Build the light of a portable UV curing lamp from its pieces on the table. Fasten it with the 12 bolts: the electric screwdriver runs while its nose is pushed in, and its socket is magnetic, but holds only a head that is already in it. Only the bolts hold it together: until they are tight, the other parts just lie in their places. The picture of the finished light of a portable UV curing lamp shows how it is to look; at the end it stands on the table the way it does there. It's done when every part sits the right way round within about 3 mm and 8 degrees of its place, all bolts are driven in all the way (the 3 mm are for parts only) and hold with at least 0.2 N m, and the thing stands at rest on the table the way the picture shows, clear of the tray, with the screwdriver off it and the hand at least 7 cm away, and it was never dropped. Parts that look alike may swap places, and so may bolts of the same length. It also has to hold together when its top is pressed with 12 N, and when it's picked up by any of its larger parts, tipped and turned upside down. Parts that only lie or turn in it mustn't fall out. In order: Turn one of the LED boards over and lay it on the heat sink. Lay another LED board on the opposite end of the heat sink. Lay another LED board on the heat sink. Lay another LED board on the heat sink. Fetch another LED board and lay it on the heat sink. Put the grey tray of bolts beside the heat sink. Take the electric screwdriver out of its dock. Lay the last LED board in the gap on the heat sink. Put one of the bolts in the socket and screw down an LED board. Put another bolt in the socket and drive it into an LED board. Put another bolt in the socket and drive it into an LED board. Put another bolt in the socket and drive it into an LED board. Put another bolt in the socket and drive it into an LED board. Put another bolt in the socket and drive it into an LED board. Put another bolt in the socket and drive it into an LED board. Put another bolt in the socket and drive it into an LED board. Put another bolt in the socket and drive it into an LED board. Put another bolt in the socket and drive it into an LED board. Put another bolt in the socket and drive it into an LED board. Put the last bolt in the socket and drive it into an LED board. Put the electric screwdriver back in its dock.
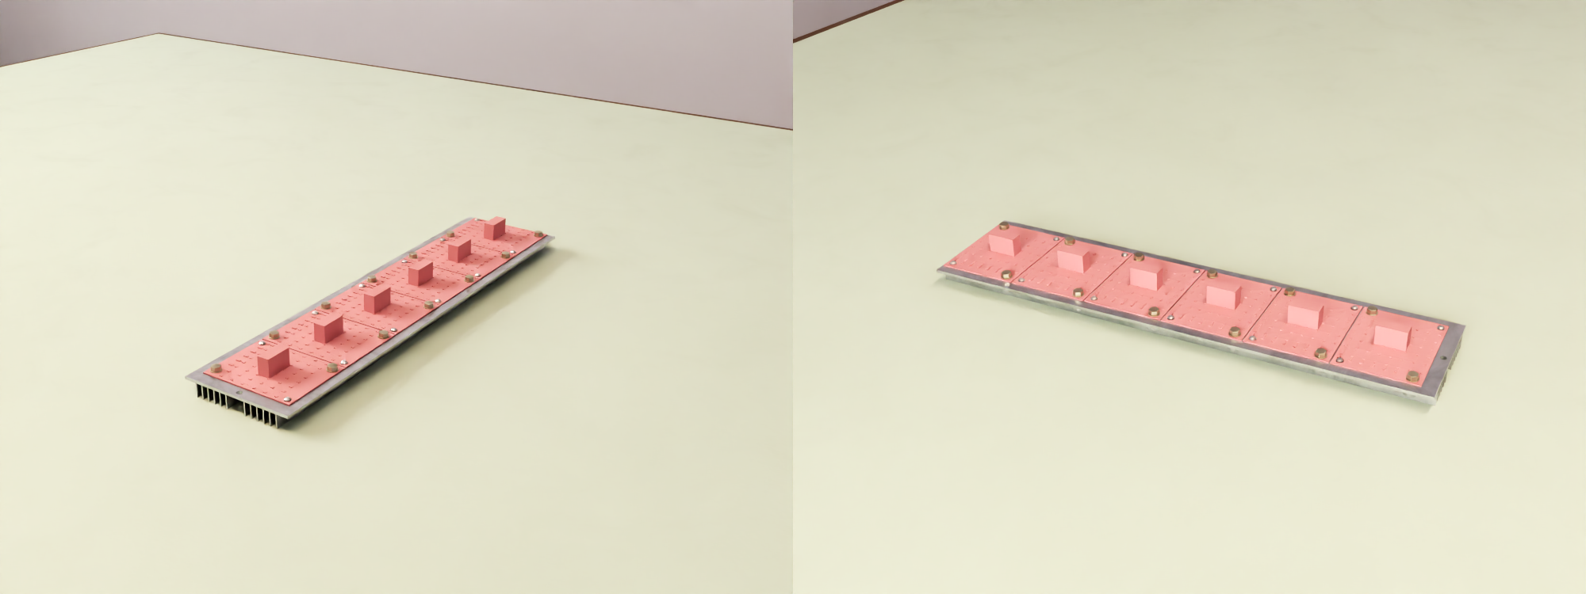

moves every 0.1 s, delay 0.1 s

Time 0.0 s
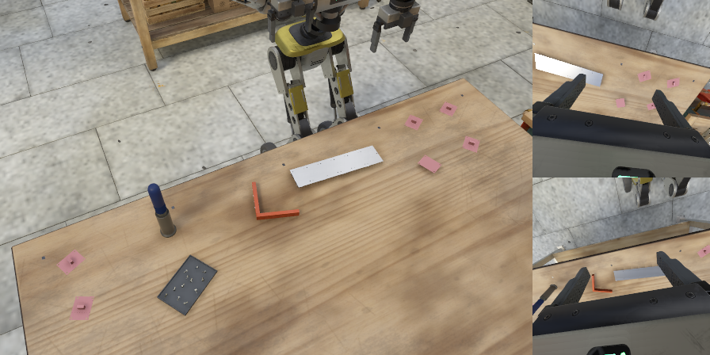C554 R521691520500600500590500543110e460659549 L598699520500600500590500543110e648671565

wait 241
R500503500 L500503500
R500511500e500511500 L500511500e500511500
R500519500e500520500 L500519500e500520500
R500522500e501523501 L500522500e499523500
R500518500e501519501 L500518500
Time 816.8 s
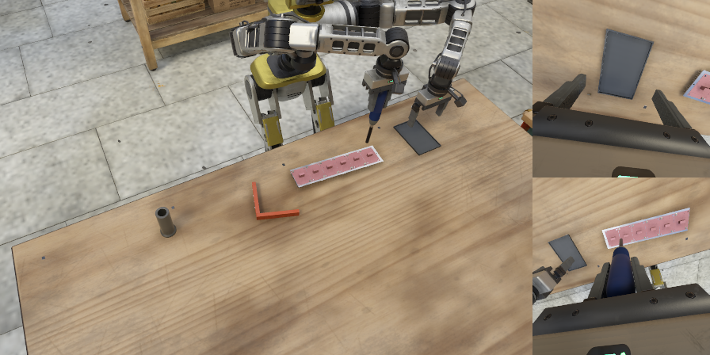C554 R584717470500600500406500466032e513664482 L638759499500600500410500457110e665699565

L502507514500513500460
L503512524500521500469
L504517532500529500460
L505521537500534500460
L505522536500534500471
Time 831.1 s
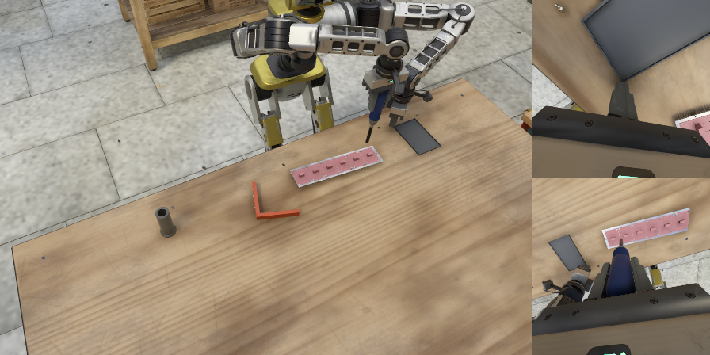C554 R584717470500600500406500466032e513665483 L618778511500600500467500406000e665704561

L507500498
L507499498
L506498498500500500514
L501494500500500500508
L496489502500500500506
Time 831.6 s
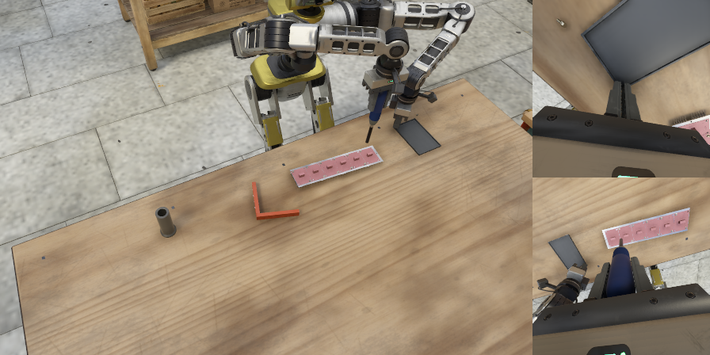C554 R584717470500600500406500466032e513665483 L621777510500600500467500406014e665704563

L493488503
L493490502
L495494502
hold
hold
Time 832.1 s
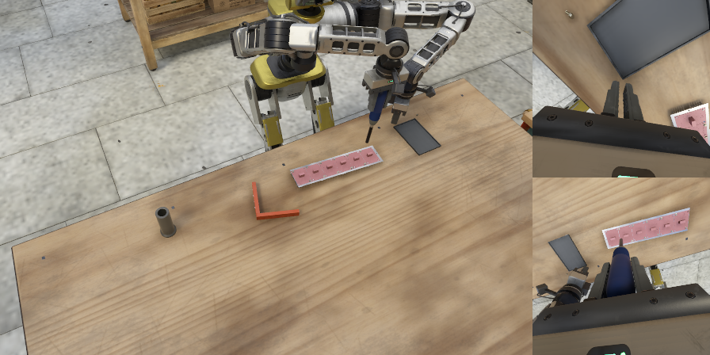C554 R584717470500600500406500466032e513665483 L618773511500600500466500406009e665702563

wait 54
L499497500
L499494500500500500503
L501489500500501500500
L502484499500503500520
L507479496500508500500e500490505
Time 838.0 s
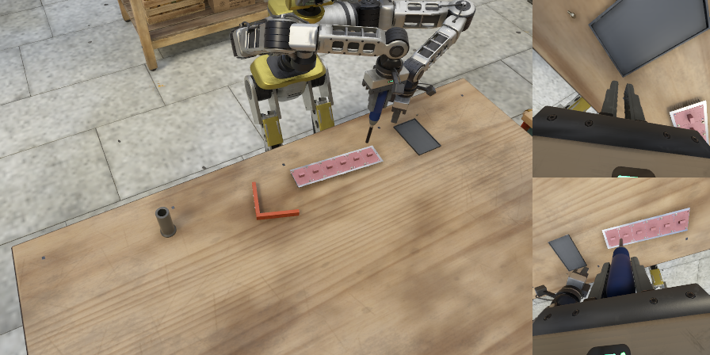C554 R584717470500600500406500466032e513665483 L618770511500600500466500406012e665702564

L514476492500515500538
L522477487500524500500
L529480482500533500537
L532485481500535500500
L529490483500533500511
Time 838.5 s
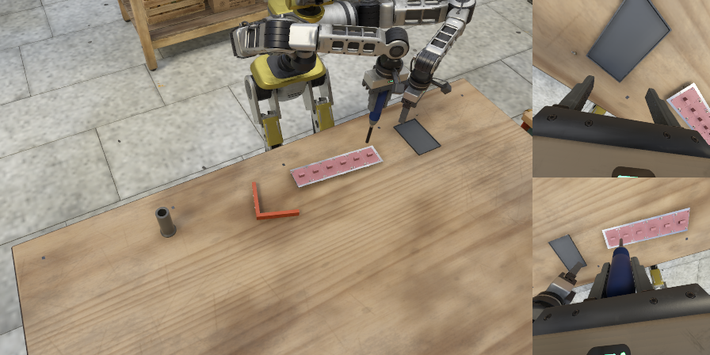C554 R584717470500600500406500466032e513665483 L627758505500600500435500424099e665698566

L523497487500527500500
L515503491500518500500
L508506495500510499500
L503507498
L501505500
